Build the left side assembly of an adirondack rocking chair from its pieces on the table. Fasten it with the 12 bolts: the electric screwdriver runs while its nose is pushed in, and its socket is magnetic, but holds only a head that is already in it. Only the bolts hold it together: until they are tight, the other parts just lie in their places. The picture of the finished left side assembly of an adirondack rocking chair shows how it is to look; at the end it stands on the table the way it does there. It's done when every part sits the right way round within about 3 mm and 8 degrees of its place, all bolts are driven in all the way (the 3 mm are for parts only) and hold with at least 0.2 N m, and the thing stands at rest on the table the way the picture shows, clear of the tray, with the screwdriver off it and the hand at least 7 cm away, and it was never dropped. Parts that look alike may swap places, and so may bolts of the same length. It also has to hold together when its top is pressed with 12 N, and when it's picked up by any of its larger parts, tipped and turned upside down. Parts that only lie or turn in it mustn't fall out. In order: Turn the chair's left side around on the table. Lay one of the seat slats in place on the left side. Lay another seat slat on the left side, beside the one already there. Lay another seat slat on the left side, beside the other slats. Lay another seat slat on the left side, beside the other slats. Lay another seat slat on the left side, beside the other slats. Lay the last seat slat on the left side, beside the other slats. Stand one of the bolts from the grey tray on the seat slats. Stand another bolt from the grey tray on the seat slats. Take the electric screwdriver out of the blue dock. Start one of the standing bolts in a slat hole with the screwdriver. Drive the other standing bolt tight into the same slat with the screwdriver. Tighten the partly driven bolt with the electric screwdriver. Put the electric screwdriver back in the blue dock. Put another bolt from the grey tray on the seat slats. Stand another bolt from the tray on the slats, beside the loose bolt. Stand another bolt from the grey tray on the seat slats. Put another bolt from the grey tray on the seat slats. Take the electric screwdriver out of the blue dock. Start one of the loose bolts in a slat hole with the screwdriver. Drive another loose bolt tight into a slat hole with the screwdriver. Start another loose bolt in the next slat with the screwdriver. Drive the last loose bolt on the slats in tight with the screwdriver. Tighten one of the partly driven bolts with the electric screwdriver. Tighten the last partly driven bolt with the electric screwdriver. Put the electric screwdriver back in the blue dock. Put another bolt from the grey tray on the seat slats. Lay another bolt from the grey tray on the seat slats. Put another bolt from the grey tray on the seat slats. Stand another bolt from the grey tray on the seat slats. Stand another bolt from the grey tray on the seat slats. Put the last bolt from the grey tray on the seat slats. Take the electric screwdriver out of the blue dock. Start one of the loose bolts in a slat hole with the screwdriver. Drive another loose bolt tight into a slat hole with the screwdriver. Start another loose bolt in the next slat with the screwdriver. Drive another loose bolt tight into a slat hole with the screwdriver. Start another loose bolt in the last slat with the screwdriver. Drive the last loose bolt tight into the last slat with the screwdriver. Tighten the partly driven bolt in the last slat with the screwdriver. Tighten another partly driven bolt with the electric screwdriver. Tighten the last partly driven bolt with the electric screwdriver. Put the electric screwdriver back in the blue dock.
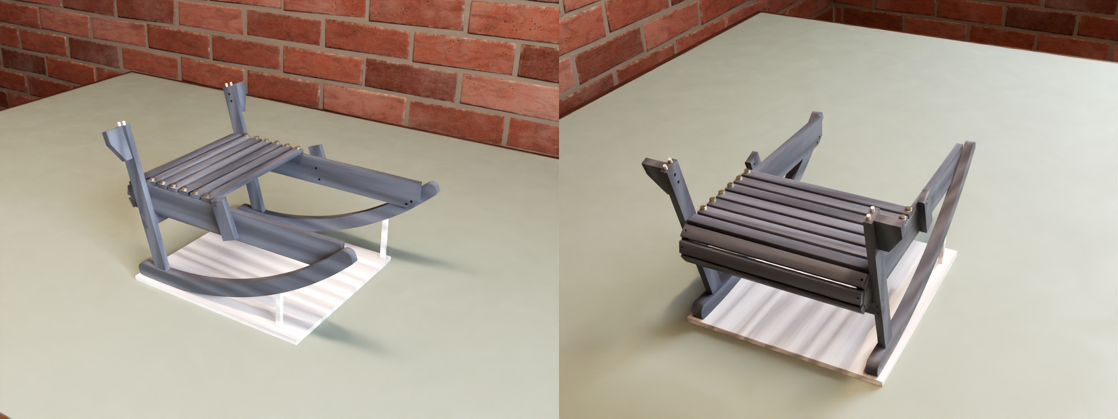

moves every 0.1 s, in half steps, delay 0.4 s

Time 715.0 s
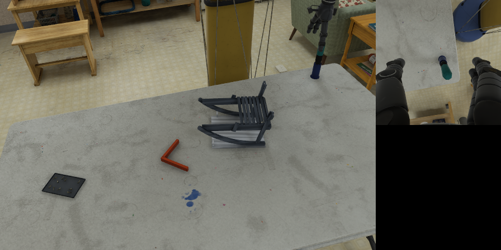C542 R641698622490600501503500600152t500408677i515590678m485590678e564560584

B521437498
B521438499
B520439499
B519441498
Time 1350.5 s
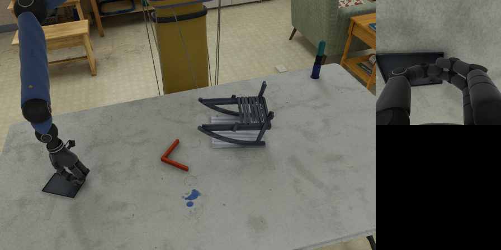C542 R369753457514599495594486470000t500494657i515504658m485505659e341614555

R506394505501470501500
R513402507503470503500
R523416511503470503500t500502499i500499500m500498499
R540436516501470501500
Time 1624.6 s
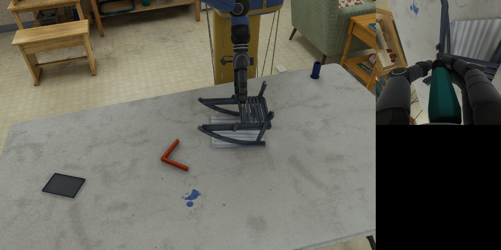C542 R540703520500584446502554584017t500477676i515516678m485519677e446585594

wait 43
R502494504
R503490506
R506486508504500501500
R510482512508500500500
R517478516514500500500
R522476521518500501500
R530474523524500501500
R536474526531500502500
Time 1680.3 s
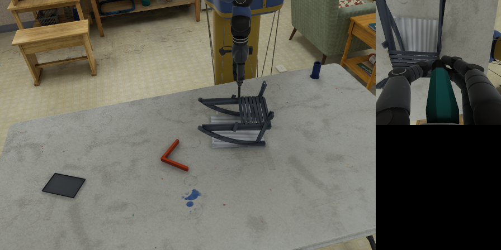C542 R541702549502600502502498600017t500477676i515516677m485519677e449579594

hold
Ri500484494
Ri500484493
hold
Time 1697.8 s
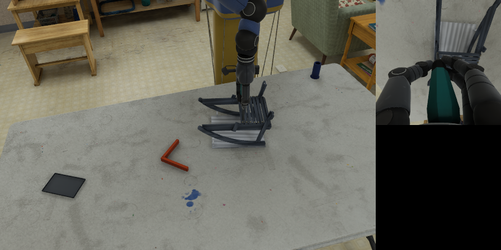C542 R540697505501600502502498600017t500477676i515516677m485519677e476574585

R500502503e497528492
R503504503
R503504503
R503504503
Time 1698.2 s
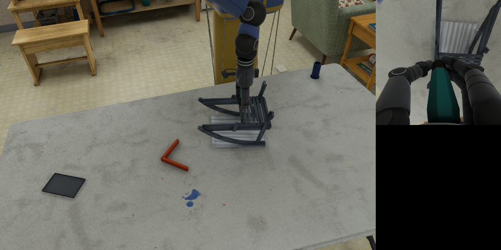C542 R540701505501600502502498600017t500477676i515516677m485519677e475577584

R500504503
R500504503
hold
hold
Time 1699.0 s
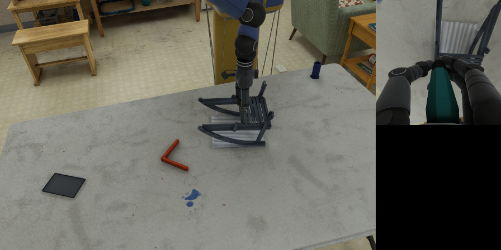C542 R540701504501600502502498600017t500478676i515516677m485519677e474580583

hold
hold
hold
hold
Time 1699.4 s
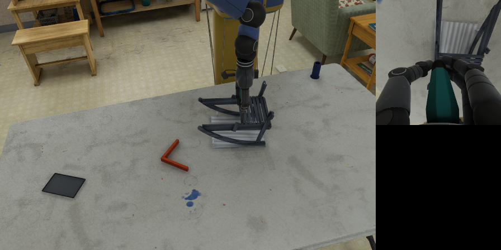C542 R540701504501600502502498600017t500478676i515516677m485519677e474580583

hold
hold
hold
hold
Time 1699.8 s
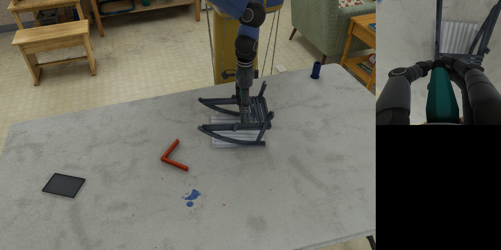C542 R540701504501600502502498600017t500478676i515516677m485519677e474580583

R502502504
Rt500520492
hold
R502504504
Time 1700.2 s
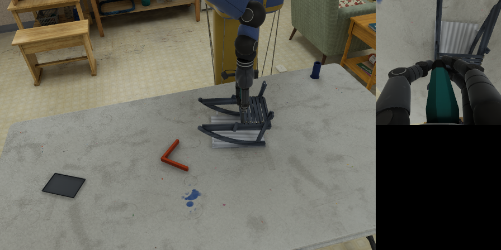C542 R540701504501600502502498600017t500478676i515516677m485519677e474580583

hold
hold
hold
hold
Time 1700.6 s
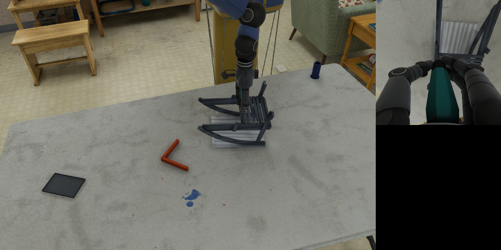C542 R540701504501600502502498600017t500477676i515516677m485519677e474580583

R502504504
hold
hold
hold
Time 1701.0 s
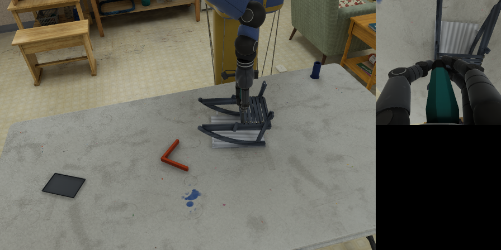C542 R540702504501600502502498600017t500477676i515516677m485519677e474580583

R500504506
hold
R502504504500500500500
hold
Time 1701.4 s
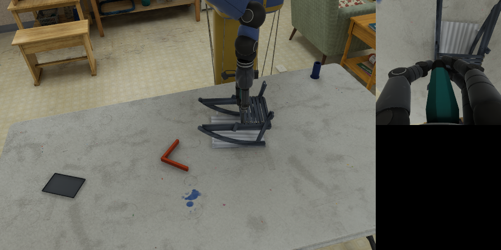C542 R540702504501600502502498600017t500477676i515516677m485519677e474580583

hold
R500504506
hold
hold
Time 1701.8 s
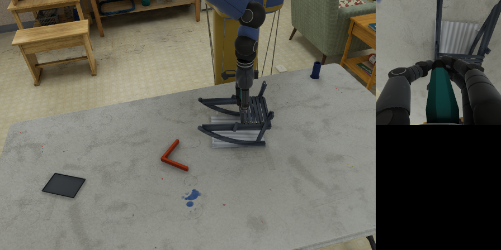C542 R540702504501600502502498600017t500477676i515516677m485519677e473580583

R502504504
hold
hold
hold
hold
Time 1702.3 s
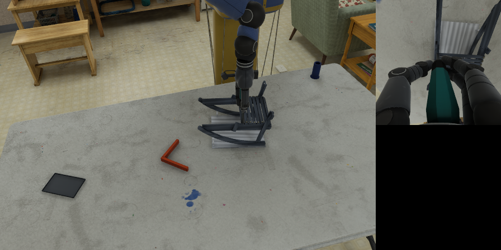C542 R540702504501600502502498600017t500477676i515516677m485519677e473580583

R502506504
hold
hold
hold
hold
hold
hold
R502506504
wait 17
R500502506
R500494506
R500494514492500500500
R501500528476500499500
R500502541465500500500
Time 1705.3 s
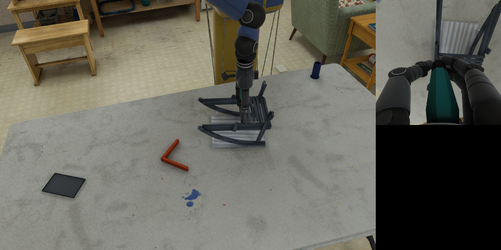C542 R540702504501600502502498600017t500477676i515516677m485519677e474580583

R500504547460500501500
R501510545460500501500
R504512542462500500500e437538520
R505514541462500500500
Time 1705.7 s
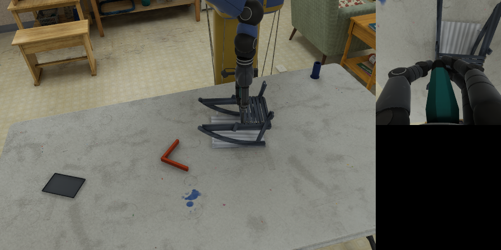C542 R540702506501600494502506600017t500477676i515516677m485519677e467579586

R502516538462500500500
R502510532470500499500
hold
R503494506496498499500
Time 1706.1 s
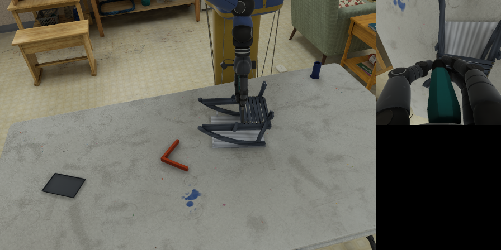C542 R540703515500594465502535593018t500477676i515516677m485519677e452581592

R501488501
R500488503500500500500
hold
hold
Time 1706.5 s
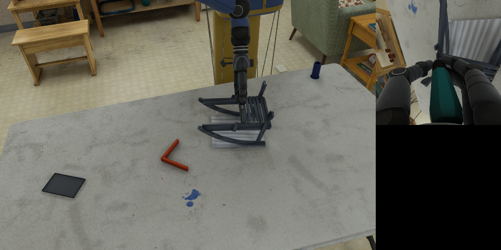C542 R540705520500584446502554584018t500477676i515516678m485519677e447585594

hold
hold
hold
hold
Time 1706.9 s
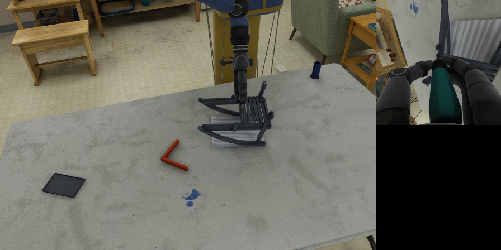C542 R540704520500584446502554584018t500477676i515516678m485519677e446585594

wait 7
R502492504
R502490504503500500500
R503484503506500500500
R504480498508500500500
R507476493513500501500
R510476487518500501500
R509476479527500501500
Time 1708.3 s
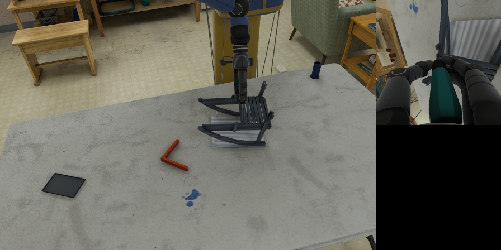C542 R540704520500584446502554584018t500477676i515516678m485519677e446584594

R509474473531500502500
R510474469534500502500
R510476469535500500500e560492474
R510478469533500501500
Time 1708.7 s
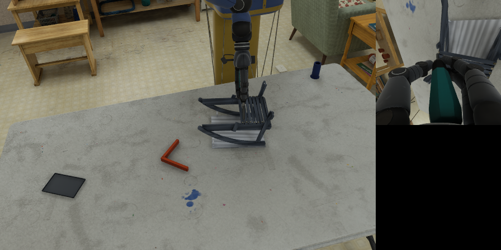C542 R541700518501589454502546589018t500477676i515516678m485519677e449582594

R511478471530500501500
R509482476526502502500
R508484480520502502500
R507486487513500501500
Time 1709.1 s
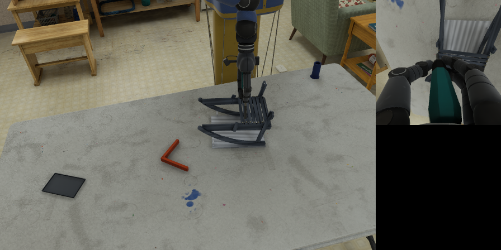C542 R543696511501598478501522598018t500477676i515516678m485519677e459579589

R504490496508500500500
R503492500
hold
hold
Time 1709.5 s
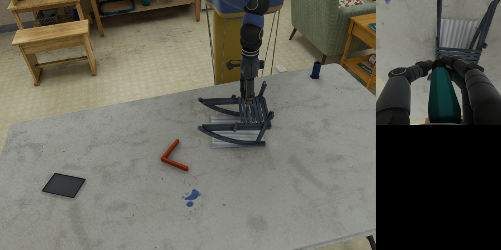C542 R544694506500600498502502600018t500477676i515516678m485519677e472579584

hold
hold
hold
hold
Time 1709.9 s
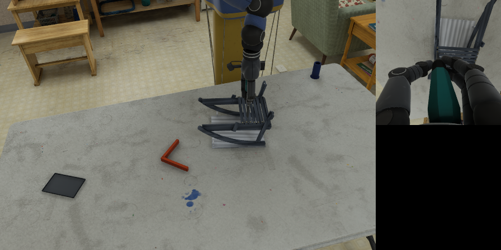C542 R545693505501600502502498600018t500477676i515516678m485519677e475579583

hold
hold
hold
hold
hold
Rm500483493
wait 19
R500498503
R500502503
R500510503
R500518503
R497520503
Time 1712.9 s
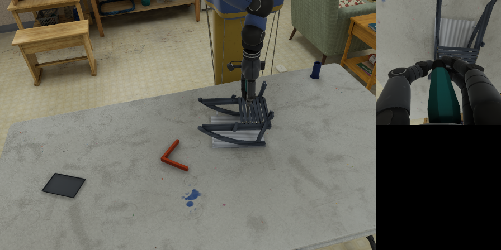C542 R545693505501600502502498600018t500477676i515516678m485519677e475579583

R497516503
R500510503
R502504504
R502502504i500482492
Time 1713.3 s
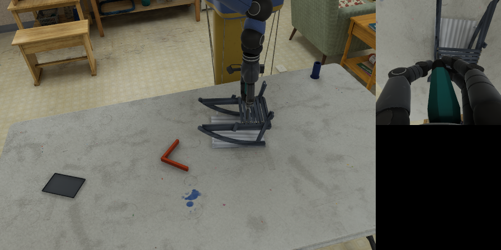C542 R544697505500600502502498600018t500477676i515516678m485519677e475581583

hold
R503502503
R503506503e510506495
R502506504
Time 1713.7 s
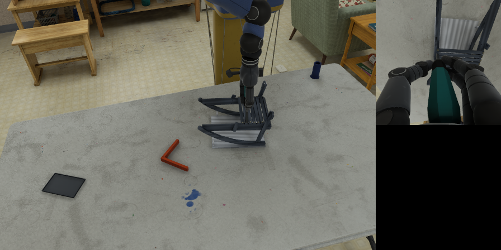C542 R544700505501600502502498600018t500477676i515516678m485519677e475583582

R502504504i500483493
hold
R500504503
hold
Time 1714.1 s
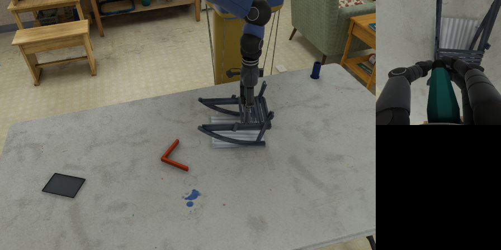C542 R544700505501600502502498600017t500477676i515516677m485519677e475583582

hold
hold
hold
hold
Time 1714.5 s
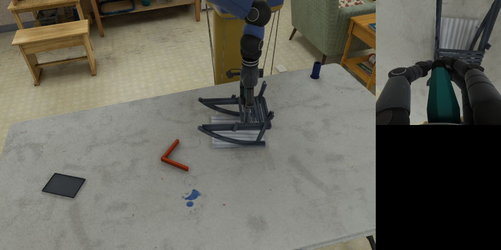C542 R544701505501600502502498600017t500477676i515516677m485518677e475583582

hold
hold
hold
hold
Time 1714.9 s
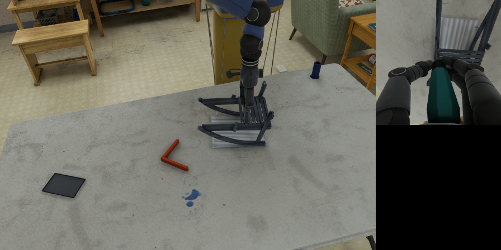C542 R544701505501600502502498600017t500477676i515516677m485518677e475583582

hold
hold
hold
hold
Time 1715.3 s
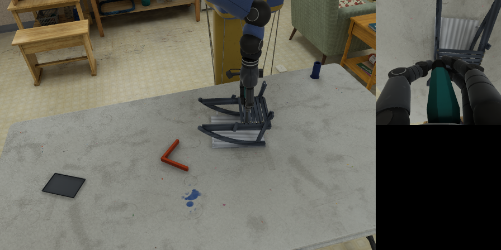C542 R544701505501600502502498600017t500477676i515516677m485518677e475583582

hold
hold
hold
hold
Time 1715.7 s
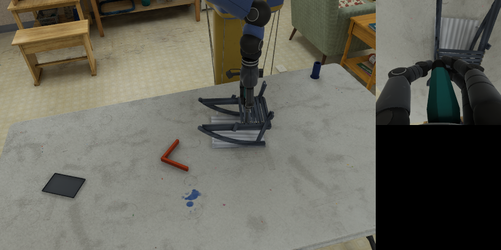C542 R544701505501600502502498600017t500477676i515516677m485518677e475583582

R500502503
Rm500484494
hold
hold
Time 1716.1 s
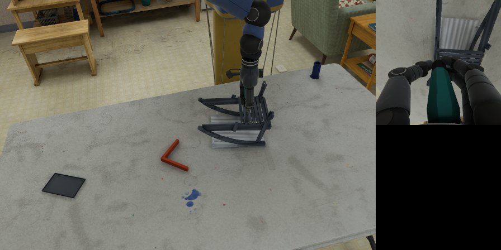C542 R544701505501600502502498600017t500477676i515516677m485518677e475583582

R502502504
R502504504
hold
hold
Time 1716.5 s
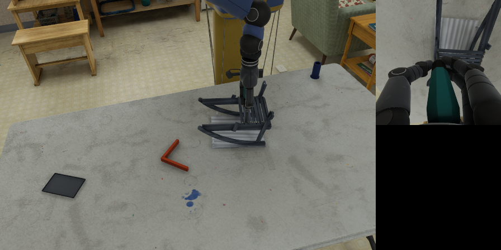C542 R544701505501600502502498600017t500477676i515516677m485518677e475583582

R501502501
hold
hold
R502502504
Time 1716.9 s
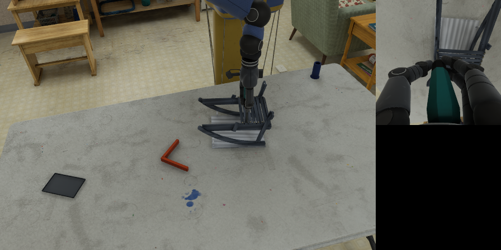C542 R544701505501600502502498600017t500477676i515516677m485518677e475583582

hold
R502502504
hold
R502502504
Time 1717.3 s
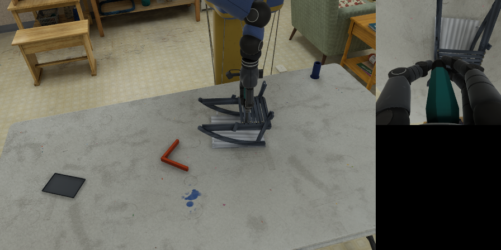C542 R544701504501600502502498600017t500477676i515516677m485518677e475584582

hold
hold
R502502504
hold
